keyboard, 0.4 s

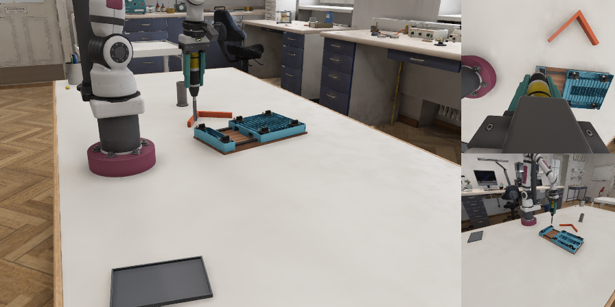R -108 254 1175, -6 99 9, 82 0 57, 33. Camera 1186, 0 38 93, 100 0 0

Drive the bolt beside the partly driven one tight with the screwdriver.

> d3 f8 s4 x33
